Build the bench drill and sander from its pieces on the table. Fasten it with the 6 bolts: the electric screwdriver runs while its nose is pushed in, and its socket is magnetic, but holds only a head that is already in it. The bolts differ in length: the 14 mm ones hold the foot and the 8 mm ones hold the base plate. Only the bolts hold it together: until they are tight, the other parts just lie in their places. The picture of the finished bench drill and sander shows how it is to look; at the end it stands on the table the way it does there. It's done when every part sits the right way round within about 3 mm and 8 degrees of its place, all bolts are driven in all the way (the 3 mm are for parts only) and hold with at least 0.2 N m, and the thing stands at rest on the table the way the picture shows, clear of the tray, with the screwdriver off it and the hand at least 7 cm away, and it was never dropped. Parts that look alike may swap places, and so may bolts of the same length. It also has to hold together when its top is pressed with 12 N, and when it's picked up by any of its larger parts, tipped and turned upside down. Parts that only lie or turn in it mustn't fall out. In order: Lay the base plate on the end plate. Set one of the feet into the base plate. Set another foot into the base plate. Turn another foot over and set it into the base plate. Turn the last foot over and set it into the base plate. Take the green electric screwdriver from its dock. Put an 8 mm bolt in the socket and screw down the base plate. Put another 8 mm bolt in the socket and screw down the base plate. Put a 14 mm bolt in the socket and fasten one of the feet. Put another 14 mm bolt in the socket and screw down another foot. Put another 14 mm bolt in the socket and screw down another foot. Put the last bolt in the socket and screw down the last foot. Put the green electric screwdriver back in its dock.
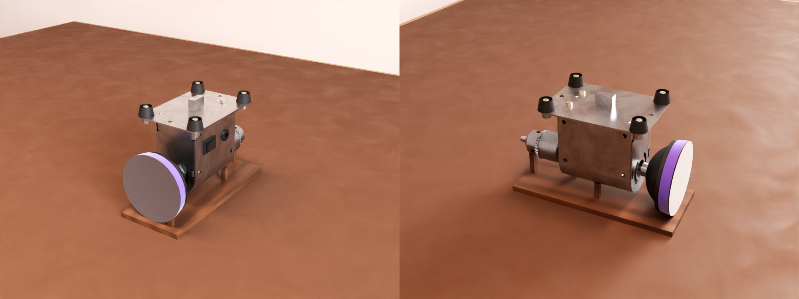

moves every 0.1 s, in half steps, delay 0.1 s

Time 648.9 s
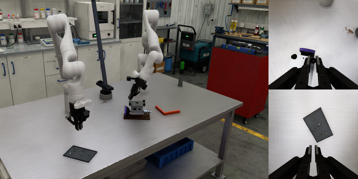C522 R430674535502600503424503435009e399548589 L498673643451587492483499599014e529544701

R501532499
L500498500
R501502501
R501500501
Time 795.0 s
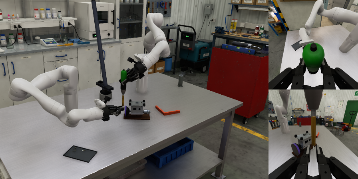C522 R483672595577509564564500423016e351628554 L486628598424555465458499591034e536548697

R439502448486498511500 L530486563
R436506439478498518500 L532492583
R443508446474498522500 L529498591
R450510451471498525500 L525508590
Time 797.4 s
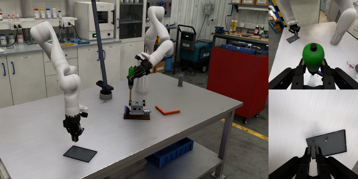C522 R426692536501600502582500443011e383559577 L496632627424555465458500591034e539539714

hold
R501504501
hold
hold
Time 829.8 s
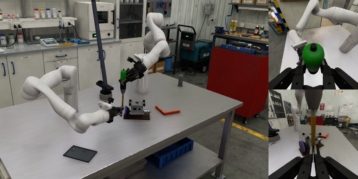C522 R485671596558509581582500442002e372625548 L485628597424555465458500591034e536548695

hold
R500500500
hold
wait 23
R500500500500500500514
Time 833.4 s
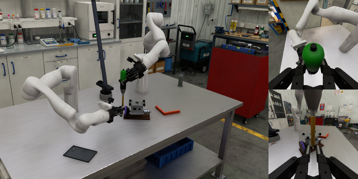C522 R485671596557509581582500442016e372625548 L485628598425556465458500591034e535548696

R471502464497500503495 L529480528
R457500447490500510500 L550484544
R450502439483498517500 L565492557
R456508445477498522505 L575500564
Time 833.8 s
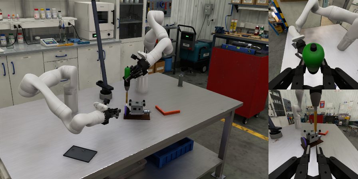C522 R478672587557516580581501442016e370621549 L492626605425556464457500590034e537545701

R463514458474496528500 L579502565
R463514464471498528500 L582506566
R461510462471498528500 L576510563
R458510462471500528515 L569516558e518496516
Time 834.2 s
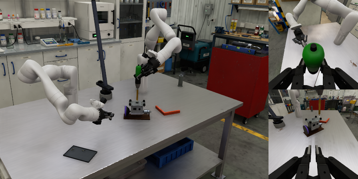C522 R468675577550544575582506442011e371600554 L511627620425555464457500590034e544541711

R460508464471498528500 L557522548
R460510464471498528500 L535528528
R461508462471500525484 L514528512
R460508461471502525500 L503518503
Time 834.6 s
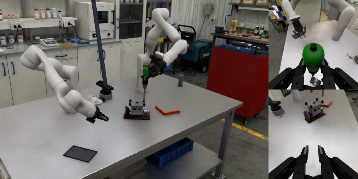C522 R461676570540565565581509441026e373587558 L519632627425555464457500590034e547541712

R461508462470500526500
R460506461471500528500
R460506458470502526500
R460508458470502526500
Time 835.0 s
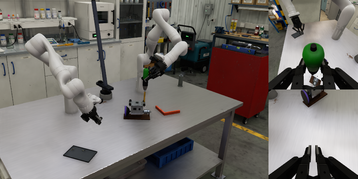C522 R452678561527583549578511438011e378573566 L519633627425556465458500591034e548542710

R461508460471500525500
R458508459470502523500
R457508461468502525500
R460508461468502525500
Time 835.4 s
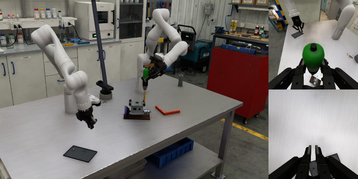C522 R442680552509596527575511434011e386560576 L519633627425556465458500591034e548542710

R460508461468502525500
R458508459468502525500
R461508462468502522500
R461508462468502522500
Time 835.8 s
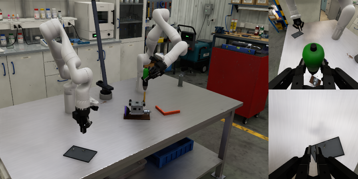C522 R435682544494600507572509431011e393555581 L519633627425556465458500591034e548542710

R463510464467502523500
R468514467467502523500
R471522472470502521500
R478534477471500519500e587502516
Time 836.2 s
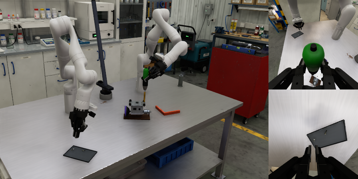C522 R427685537479597485570505428011e404551587 L519633627425556465458500591034e548542710

R482546481474500516500e607512514
R490550493484500510500
R494544500493500504500
R498530504
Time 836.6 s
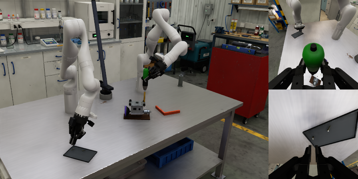C522 R423694533470591472569501428011e421553588 L519633627425556465458500591034e548542710

hold
R500502500
hold
hold
hold
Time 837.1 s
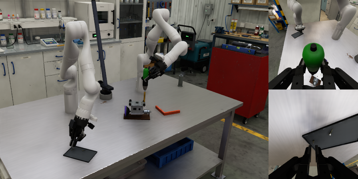C522 R423696533470591471569500428011e424555587 L519633627425556465458500591034e548542710

hold
hold
hold
hold
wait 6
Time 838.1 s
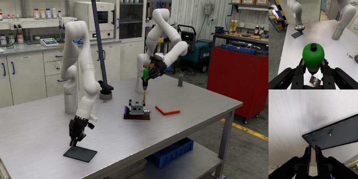C522 R423697533470591471569500428011e424555587 L519633627425556465458500591034e548542710

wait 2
R500502500
R501508499 L501502499
R500516497 L501504499
R499518499 L501504499
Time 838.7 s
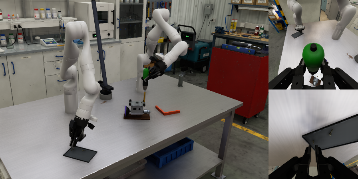C522 R424698533470591471569500428011e425556586 L519633627425556465458500591034e548543710

R497514500 L501502499
R499512501 L500504497
R500508500
L500502500
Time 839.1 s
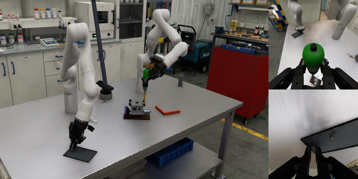C522 R423701533470591471569500428011e426558585 L519634626425555465458500591034e548543709

hold
hold
R500500500
R500500500500500500489
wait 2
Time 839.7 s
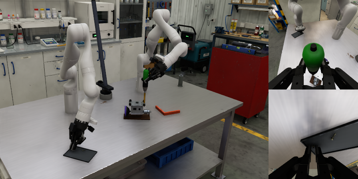C522 R423701533470591471569500428010e426558585 L519635626425556465458500591034e548543709

hold
hold
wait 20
R503500500 L500500500
R507500496 L500502500
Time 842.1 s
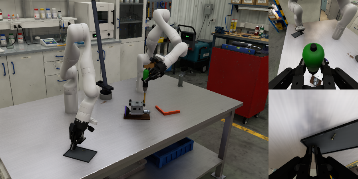C522 R423701533470591471569500428006e426558585 L519635626425556465458500591034e548543709

R511500495 L501504499
R511502495 L501504499
R510502496 L503504500
L501502501
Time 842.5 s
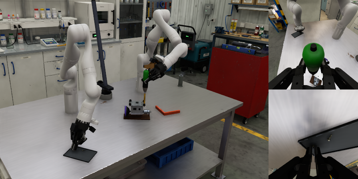C522 R426701532470591471569500428006e427559584 L520636626425555465458500591034e549544709

R500502500500500500514 L501502499
R500502500500500500505 L503500494
L504500493
hold
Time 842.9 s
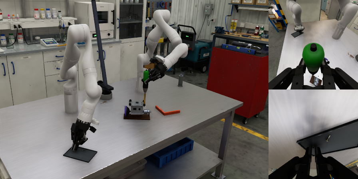C522 R426701532470591471569500428014e427559584 L520636626424556465458499591034e549544708

hold
hold
hold
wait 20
R497502500506500494500 L500502500
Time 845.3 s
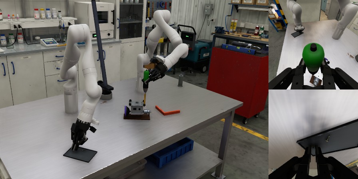C522 R426701532470591471569500428011e427559584 L520636626424555465458498591034e549544707

R494502497513500488500 L498504504
R493502496519498482500 L497506506
R493502493522498479500 L497508503
R493502493520498478500 L500510500
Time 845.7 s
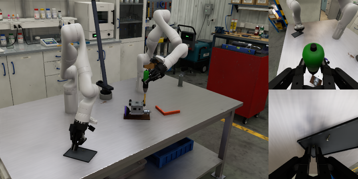C522 R425701532477595479570501428011e417558580 L520636626424555465457499590034e549544708

R494502494520498478500 L500510500
R494502494522498476500
R493502496523500478503
R493502496517500483503
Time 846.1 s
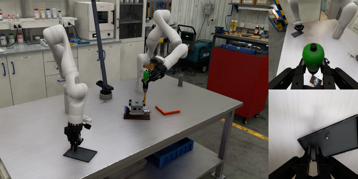C522 R424702531494600495571501430011e391563572 L520637626424555465457499590034e549544708

R500502497507500490495
hold
R501502501
R500502503500500500491
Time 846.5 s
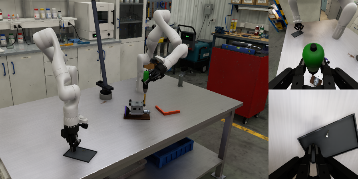C522 R424702530500600500571500430008e387565571 L520637626424555465458499591034e549544708

hold
R500502500 L499506501
hold
hold
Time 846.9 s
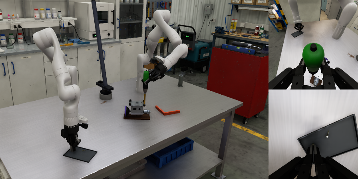C522 R424702530500600500571500430002e387565571 L520637626424555465457499590034e549544708

hold
hold
L500506500
hold
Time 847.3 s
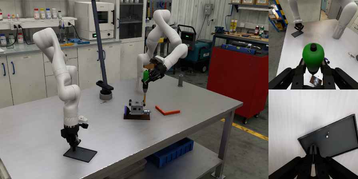C522 R424702530500600500571500430002e387565571 L520637626425555465457500590034e549544708

hold
hold
L501506501
hold
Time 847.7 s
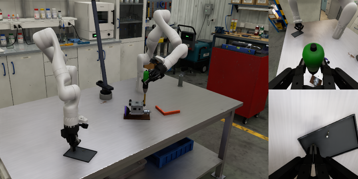C522 R424702530500600500571500430002e387565571 L520637626425555465457499590034e549544708

hold
L500508500
hold
hold
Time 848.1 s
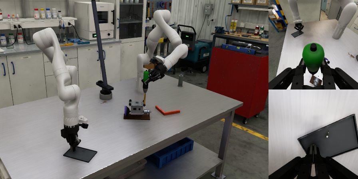C522 R424702530500600500571500430002e387565571 L520637626424555465457500590034e549544708

hold
L500508500
hold
hold
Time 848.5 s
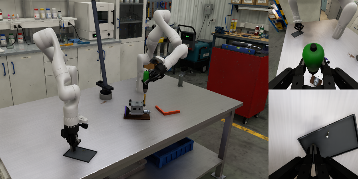C522 R424702530500600500571500430002e387565571 L520637626424555465457499590034e549544708

hold
L500506500
hold
hold
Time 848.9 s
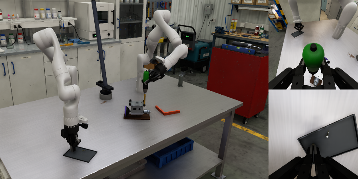C522 R424702530500600500571500430002e387565571 L520638626424555465457499590034e549544708

hold
hold
L499508501
hold
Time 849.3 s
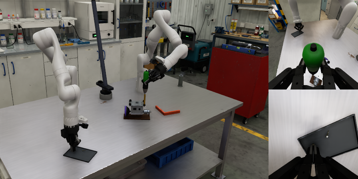C522 R424702530500600500571500430002e387565571 L520638626424555465457499590034e549544708

hold
L500506500
hold
hold
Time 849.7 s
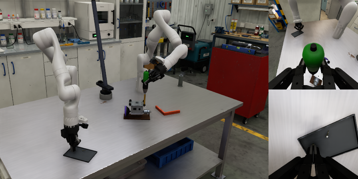C522 R424702530500600500571500430002e387565571 L520638626425555465457499590034e549544708

hold
L500508500
hold
hold
